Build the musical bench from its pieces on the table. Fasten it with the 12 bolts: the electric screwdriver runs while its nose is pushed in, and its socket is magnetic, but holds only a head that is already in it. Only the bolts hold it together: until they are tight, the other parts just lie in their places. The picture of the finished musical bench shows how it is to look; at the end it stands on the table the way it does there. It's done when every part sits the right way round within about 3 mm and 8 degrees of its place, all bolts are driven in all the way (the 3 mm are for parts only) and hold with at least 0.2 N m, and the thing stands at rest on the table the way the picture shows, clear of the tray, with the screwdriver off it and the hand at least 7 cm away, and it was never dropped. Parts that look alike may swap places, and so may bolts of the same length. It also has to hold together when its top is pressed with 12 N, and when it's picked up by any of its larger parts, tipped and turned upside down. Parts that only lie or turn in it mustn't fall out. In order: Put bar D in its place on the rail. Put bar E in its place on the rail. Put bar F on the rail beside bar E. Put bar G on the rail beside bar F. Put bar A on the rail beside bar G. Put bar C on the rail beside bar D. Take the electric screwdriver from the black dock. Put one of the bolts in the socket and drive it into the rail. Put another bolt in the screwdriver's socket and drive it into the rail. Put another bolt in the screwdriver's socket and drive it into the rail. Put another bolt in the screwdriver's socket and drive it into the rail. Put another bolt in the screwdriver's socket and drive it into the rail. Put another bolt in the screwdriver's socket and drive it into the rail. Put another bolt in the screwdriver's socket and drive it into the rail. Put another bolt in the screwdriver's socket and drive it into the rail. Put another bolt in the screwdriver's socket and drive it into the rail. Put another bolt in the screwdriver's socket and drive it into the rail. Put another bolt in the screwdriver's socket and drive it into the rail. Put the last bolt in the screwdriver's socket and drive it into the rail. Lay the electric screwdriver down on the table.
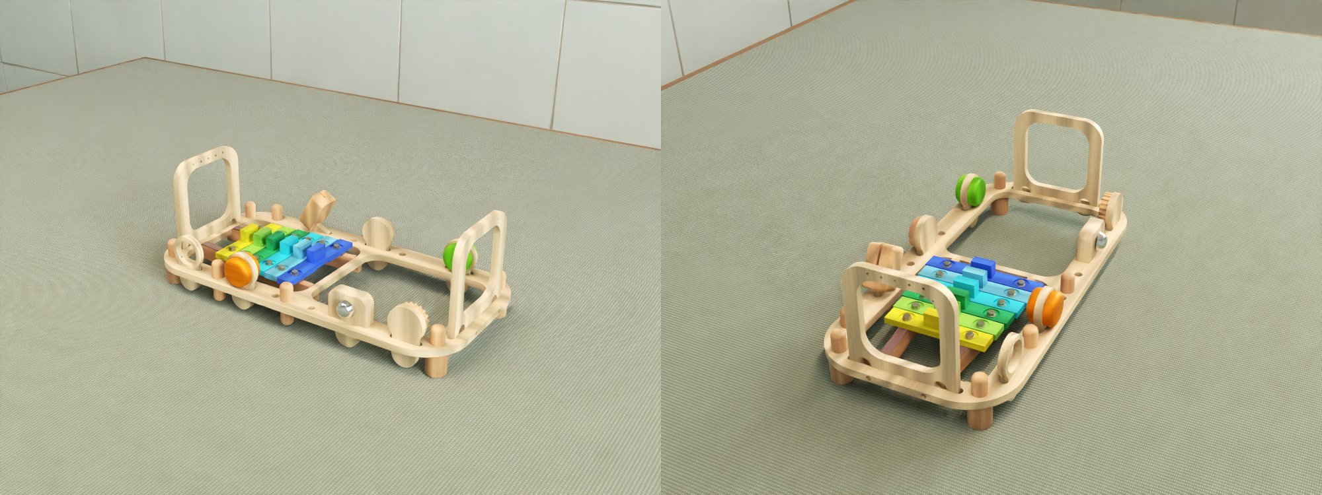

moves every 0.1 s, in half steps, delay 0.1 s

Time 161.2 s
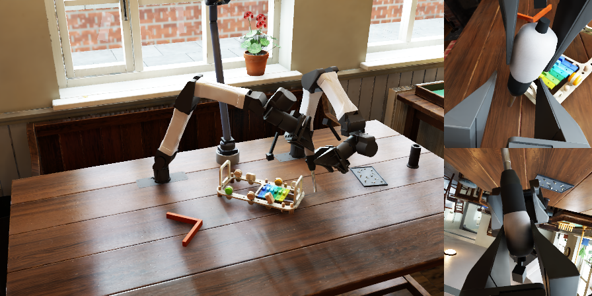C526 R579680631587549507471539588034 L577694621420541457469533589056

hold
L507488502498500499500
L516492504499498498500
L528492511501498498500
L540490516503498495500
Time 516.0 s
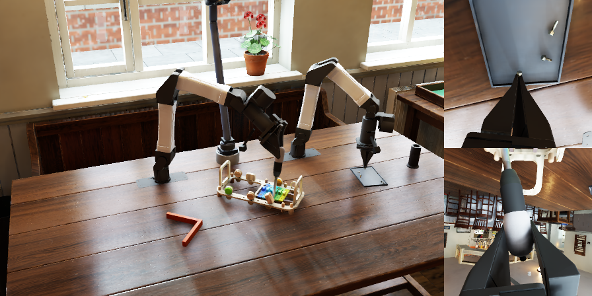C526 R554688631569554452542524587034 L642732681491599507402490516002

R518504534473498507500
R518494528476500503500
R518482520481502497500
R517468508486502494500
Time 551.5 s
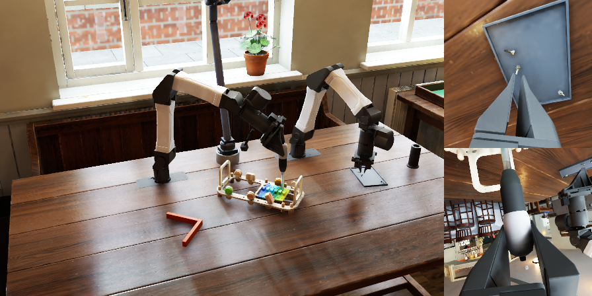C526 R556685632582552477530494595034 L638727668496599510593508463010

R482560503508502529500 L494524500
R463580508509502533500 L494524500
R450596514511500540500 L494522502501500502500
R438612515513502546500 L496516501
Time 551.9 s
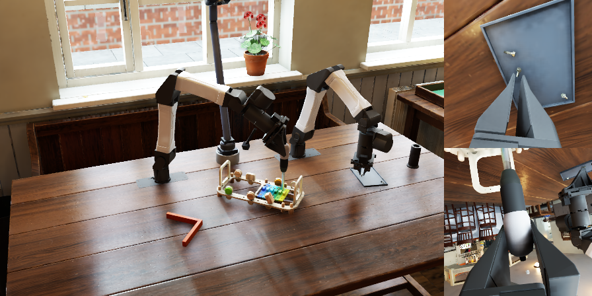C526 R557685632580555477531494595034 L637731667496599510592507463010

R429628520515500554500 L496512501
R422632518516502556500 L498510501
R421634522
R420634520516502556500
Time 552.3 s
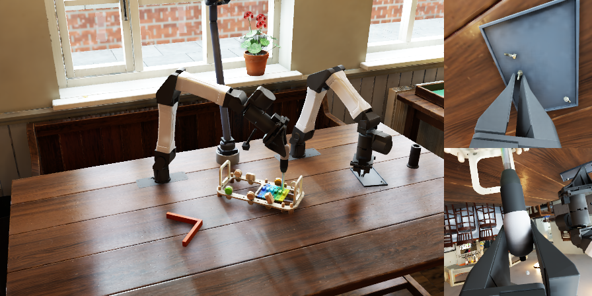C526 R557686632580556477531494595034 L637732667496599510592508462010

R422636519 L496510501501500502497
hold
hold
R420636518
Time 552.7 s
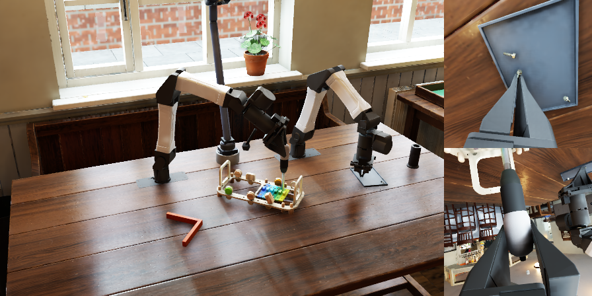C526 R557686632580555477531494595034 L637732667496599510592507462004

L497510503501500502497
hold
R421636522
hold
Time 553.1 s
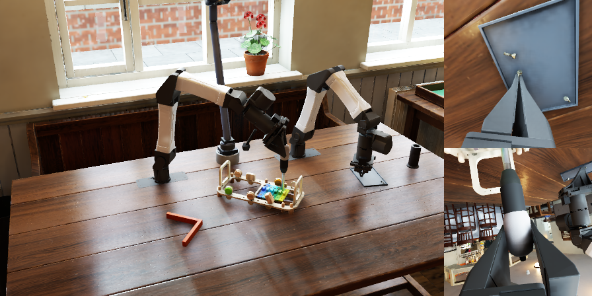C526 R557686632580555477531494595034 L637731667496599510592507463002

hold
R421634522 L496510501501500502507
R421636522
hold
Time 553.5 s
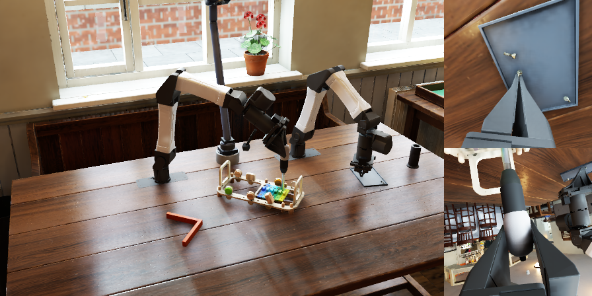C526 R557686632580555477531494595034 L637732667496599510592507462002

hold
hold
R420636520
hold
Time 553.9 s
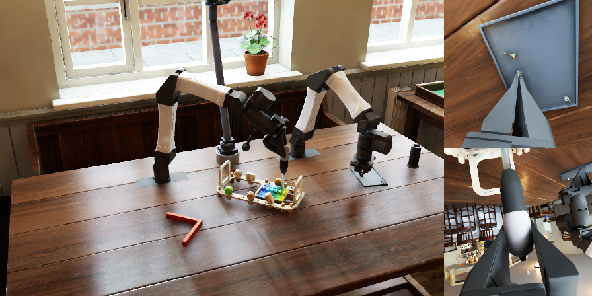C526 R557687632580555477531494595034 L637732667496599510592507462002

R420636524
hold
R420638520
hold
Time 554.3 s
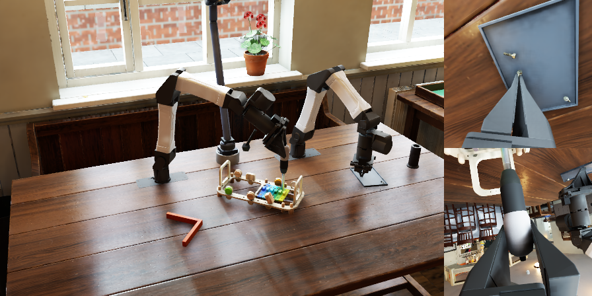C526 R557687632580555477531494595034 L637732667496599510592507462002

hold
hold
hold
hold
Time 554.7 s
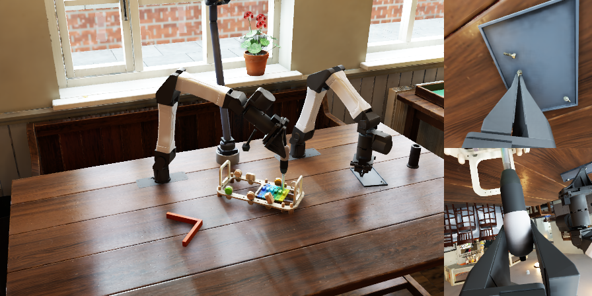C526 R557687632580555477531494595034 L637732667496599510592507462002

hold
R422636519
R420636520
hold
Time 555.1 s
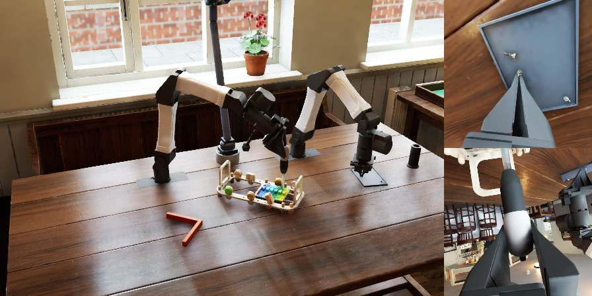C526 R557687632580555477531494595034 L637732667496599510592507462002

hold
hold
hold
hold
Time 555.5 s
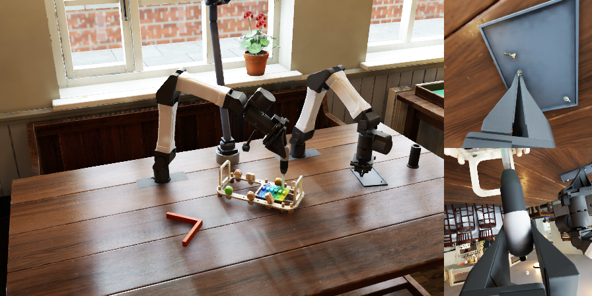C526 R557687632580555477530495595034 L637732667496599510592507462002

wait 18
R422630519 L496506501
R430620517514502552500 L498498501
R437606513513502546500 L500492500500500500500
R449590512511502539500 L499492496498500501500
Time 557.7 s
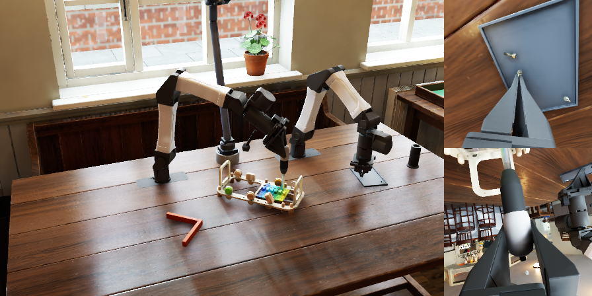C526 R557687632580555477530495595034 L637731668496599510592508462002

R461570511510502530500
R470550504506504523500 L501494496
R480532503506502515500
R484518494504502507500
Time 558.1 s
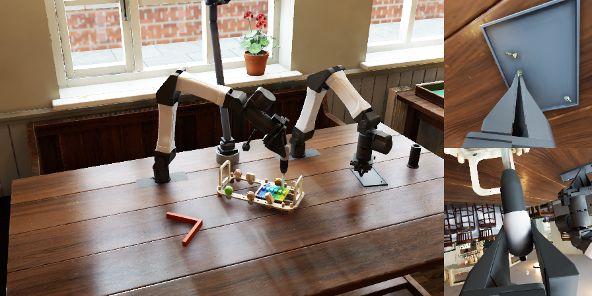C526 R558686632580555477531494595034 L637731668495599510592508463002

R485508492506502498500
R479504485510504491500
R474502480514504484500
R469502478516504481500
